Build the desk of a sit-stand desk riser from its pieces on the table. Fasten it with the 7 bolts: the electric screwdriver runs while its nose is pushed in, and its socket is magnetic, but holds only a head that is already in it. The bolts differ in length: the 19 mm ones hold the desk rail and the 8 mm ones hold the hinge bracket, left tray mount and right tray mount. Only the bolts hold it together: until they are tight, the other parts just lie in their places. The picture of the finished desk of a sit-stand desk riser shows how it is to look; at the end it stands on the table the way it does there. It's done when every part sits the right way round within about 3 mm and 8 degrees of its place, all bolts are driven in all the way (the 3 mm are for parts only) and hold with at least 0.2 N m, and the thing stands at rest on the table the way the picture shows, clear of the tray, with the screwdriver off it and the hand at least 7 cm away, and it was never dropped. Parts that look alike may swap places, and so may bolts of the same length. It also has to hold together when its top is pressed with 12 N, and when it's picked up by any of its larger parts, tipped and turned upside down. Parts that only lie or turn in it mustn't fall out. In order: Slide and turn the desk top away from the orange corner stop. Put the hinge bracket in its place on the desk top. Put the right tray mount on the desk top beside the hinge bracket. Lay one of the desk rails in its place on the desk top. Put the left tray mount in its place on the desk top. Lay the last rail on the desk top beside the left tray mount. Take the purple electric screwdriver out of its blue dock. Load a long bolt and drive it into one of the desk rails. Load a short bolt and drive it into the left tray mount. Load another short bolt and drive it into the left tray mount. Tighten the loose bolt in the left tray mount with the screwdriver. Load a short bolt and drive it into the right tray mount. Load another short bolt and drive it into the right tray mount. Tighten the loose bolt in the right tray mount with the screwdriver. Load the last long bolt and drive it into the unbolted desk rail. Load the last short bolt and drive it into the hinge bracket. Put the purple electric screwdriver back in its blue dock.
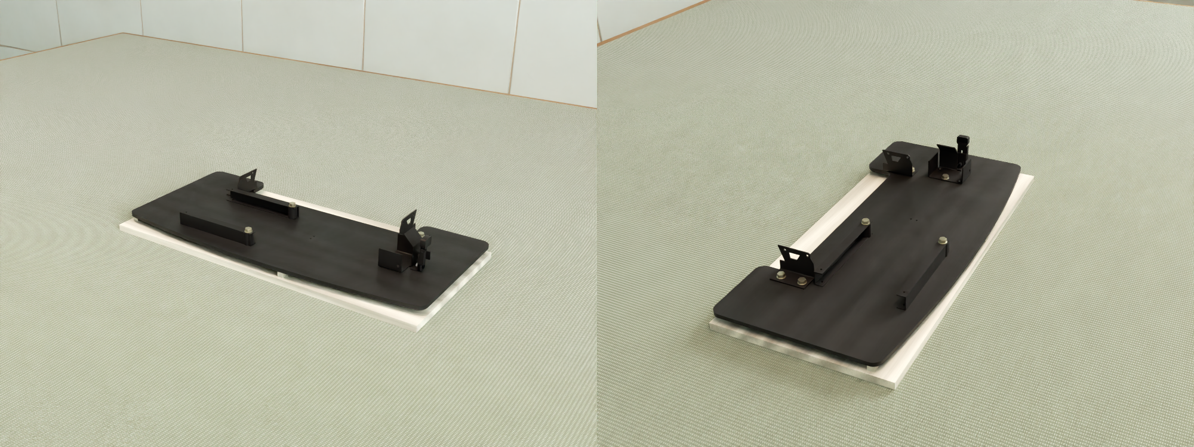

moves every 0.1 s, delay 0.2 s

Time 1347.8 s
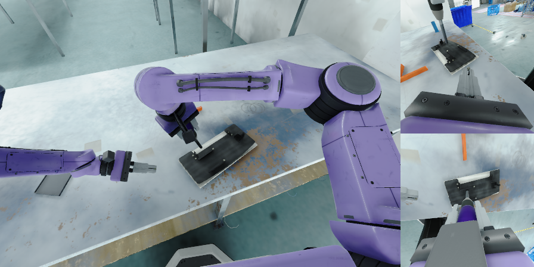C552 R494602339524594525574466559037e565550318 L463636324594534507494535407002e387550276

R472487479487500516500 L533497503482492489500
R483502488e499514504 L528497503490495494500
R493508494 L519498502
L511499501
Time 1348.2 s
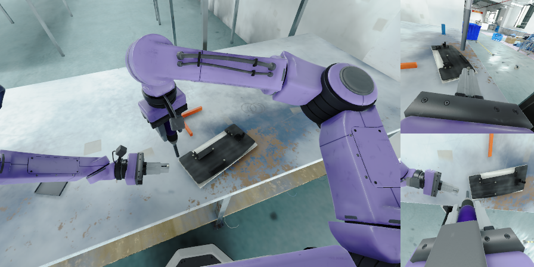C552 R482592330501600507578495562037e564550319 L475635324598519512511504401002e388557280

hold
hold
hold
hold
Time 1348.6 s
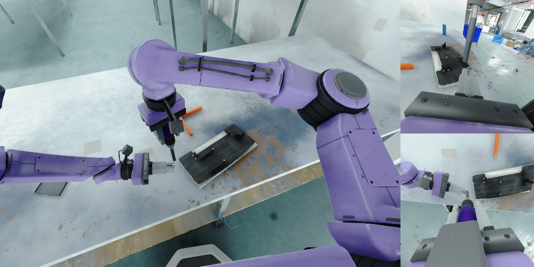C552 R480594329497600504578500562037e564554319 L480635325598517513513500401002e389559282

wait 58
R499500497
R498503492
R498504490
R498505492
R499505496
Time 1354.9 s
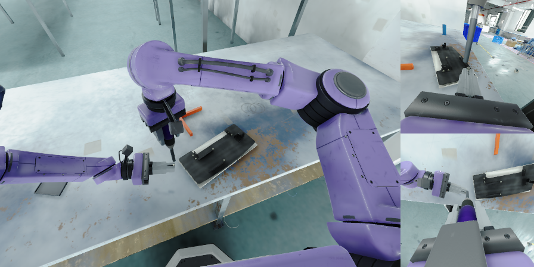C552 R480594329497600503578500562037e564554319 L480635325598517513513500401002e389559282

R500505499 L500499500
R500506500
R500507500
R500508500
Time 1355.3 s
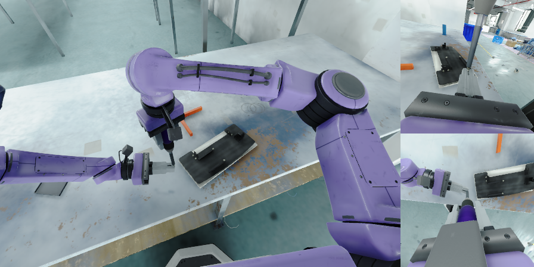C552 R480596327497600504578500562037e564554320 L480635325598517513513500401002e389559282

R501508500
R501507499 L500498499500500501500
R500506499 L500498499499500505500
L499497499499500508500
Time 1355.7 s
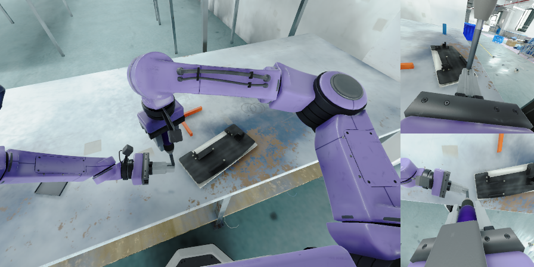C552 R479598327497600503578500562037e564555320 L480635325597518513513500401002e389559282

L499497499499500511500
R500503499 L499497499499501511500
L498497499499501512500
L499498499498500512508
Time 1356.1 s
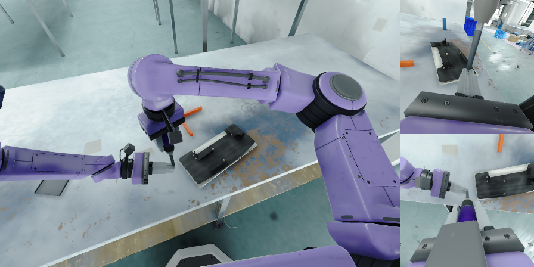C552 R479599326498600503578500562037e564555320 L479635325596526513514500401002e390555282

R498502500 L499497500498500513500
L499497499498500512500
L500498499498500513500
R500499500501500500500 L500500499500500499497
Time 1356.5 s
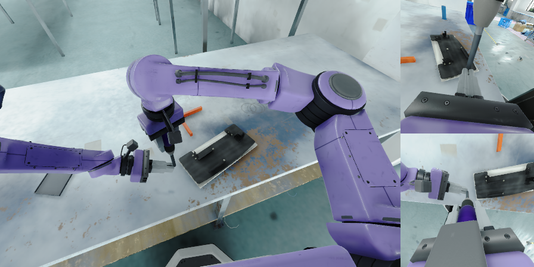C552 R480599326499600504578498562037e563555320 L478635325592538512513500401001e393547281

hold
L501500500
hold
hold
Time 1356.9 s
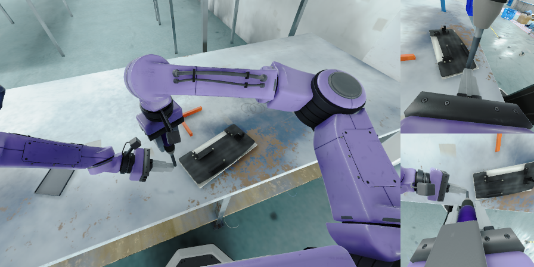C552 R479599326501600504578497563037e562554320 L478635325589544511513500401000e394544282

hold
hold
hold
hold
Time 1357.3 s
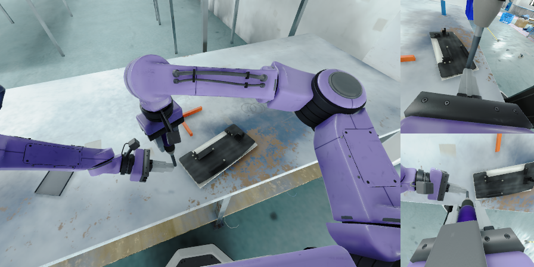C552 R480599326501600504578497563037e562554319 L478635325590541512513500401000e394545282

hold
hold
hold
L500499500
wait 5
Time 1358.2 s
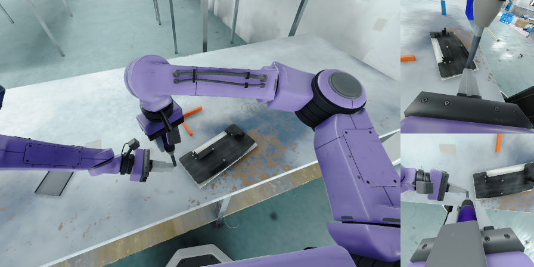C552 R480599326501600504578497563037e562554319 L478635325590541512513500401000e394545281

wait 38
R500499500499500501500
R501494500499500502500
R502489500499500503500
R503484500499501503500
R503483500500501503500
R502487499
R501493499500500501500
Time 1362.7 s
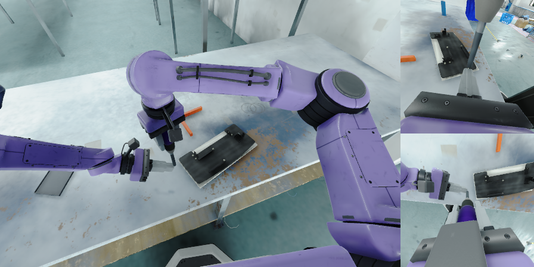C552 R480597326498600503578499562037e564553319 L478635325590541512513500401000e394545281

hold
hold
hold
hold
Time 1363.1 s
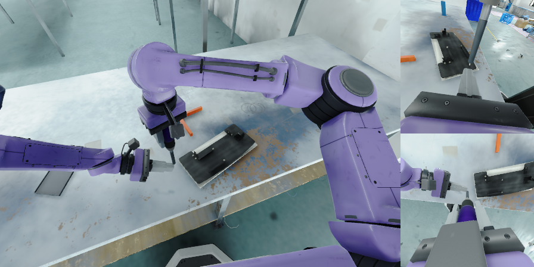C552 R481594326497600503578501562037e565552319 L478635325590541512513500401000e394545281

hold
hold
hold
hold
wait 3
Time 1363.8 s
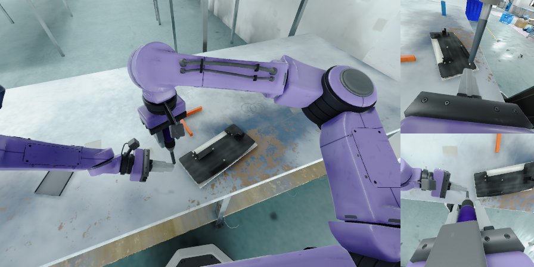C552 R481594326497600503578501562037e565552319 L478635325590541512513500401000e394545281

hold
hold
hold
hold
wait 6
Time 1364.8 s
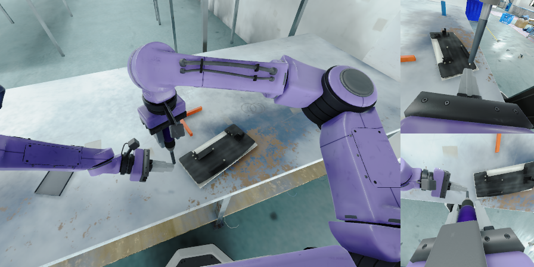C552 R481594326497600503578501562037e565552319 L478635325590541512513500401000e394545281

hold
hold
hold
hold
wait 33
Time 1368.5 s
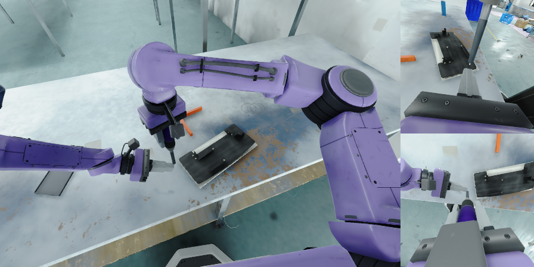C552 R481594326497600503578501562037e565552319 L478635325590541512513500401000e394545281

hold
hold
hold
hold
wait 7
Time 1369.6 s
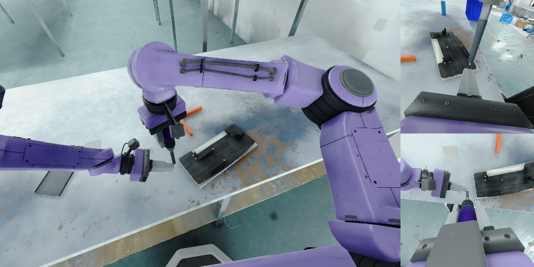C552 R481594326497600503578501562037e565552319 L478635325590541512513500401000e394545281

hold
hold
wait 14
L500500500500500500514
L495499499
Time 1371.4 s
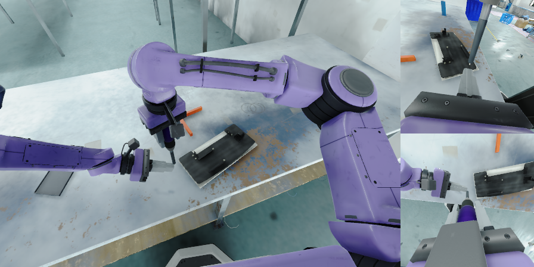C552 R481594326497600503578501562037e565552319 L478635325590541512513500401000e394545281

L486498497
L482488494503503501500
L484475490506508501500
L494460486511514502500
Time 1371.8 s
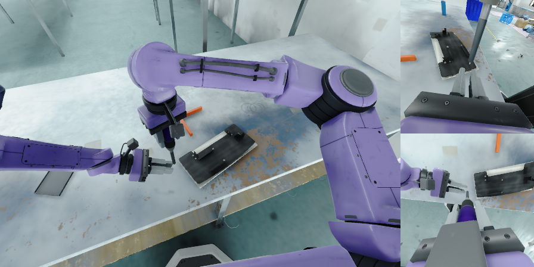C552 R481594326497600503578501562037e565552319 L478635325590541512513500401014e393545281

L505449483514519502500
R503494501 L511442480517522503500
R505488502e503498499 L511439476519525504500e515455473
R514488509 L504438474520527505500
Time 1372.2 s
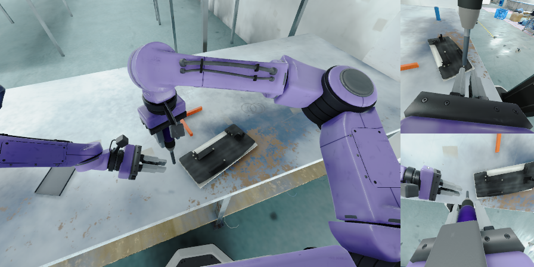C552 R481594326497600503578501562037e565552319 L474625321591542506502509400014e393537275

R526494518 L496438473521529506500
R538502527 L488441472521531508500
R546507533e538515498 L482446473523532510500
R550511535 L476455474523533511500
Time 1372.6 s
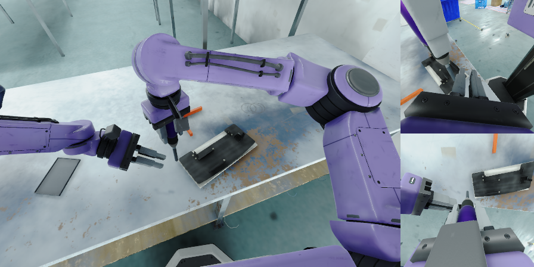C552 R484591329497600503578501562037e568551319 L475606314588546491475529408014e397523266

R551512536 L471465477524534513500
R551513536e537518493 L466478481524534515500
R551513536 L462491485524534516500
R551513535 L459504491523533518500
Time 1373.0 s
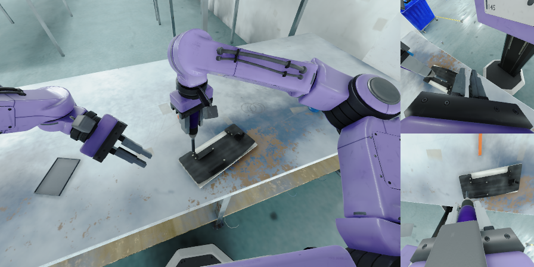C552 R498594339496600503578501562037e580556318 L469591306576560476443545431014e399514253

R551512536e530517490 L456516496523532519500
R551511535 L454528502523531521500e510490496
R552511536 L451539508523530522500
R552511535e522514490 L451546513523528523500
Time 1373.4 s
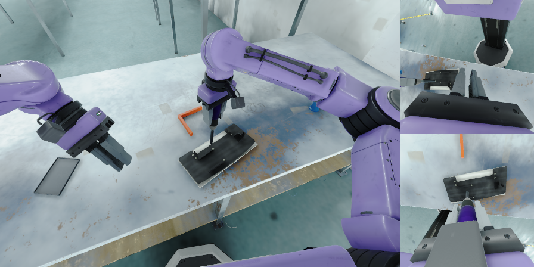C552 R514598351497600503578501562037e591561315 L456589303554579471417545467014e402511247

R552512534 L451551516522526523500e509496508
R546516530 L454551518521524522500
R538520524 L457549519520521521500
R526523516 L465543517517517518500
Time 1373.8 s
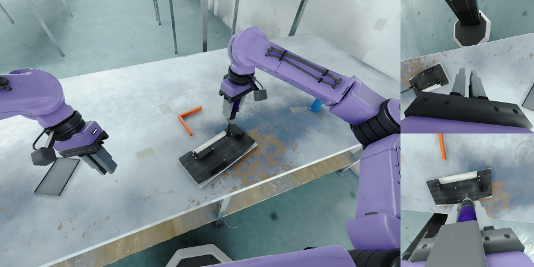C552 R530602362497600503578501562037e598565312 L442602306526594480404527504014e404510248

R514523509e505515497 L473534514514513514500
R506517504 L483522510509509509500e510498511
R502511501e501509500
L496505502503502503500e504495507
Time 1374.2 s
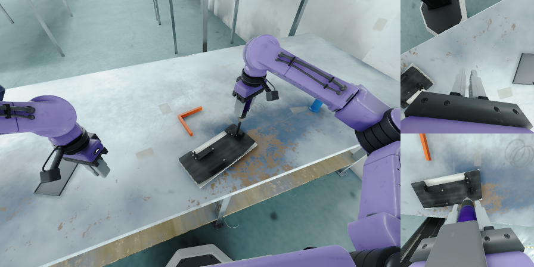C552 R540609368497600503578501562037e602569310 L430616312504600495404505526014e407509252

R500501499
hold
L500500500
hold
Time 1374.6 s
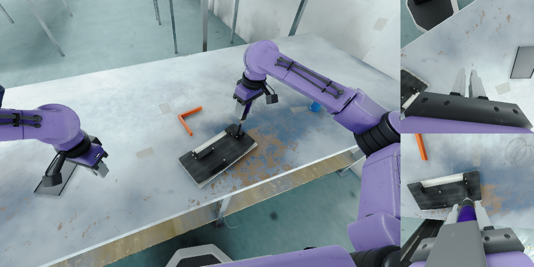C552 R541612369497600503578500562037e602571310 L428619313499600499405499530014e409509253

hold
hold
hold
hold
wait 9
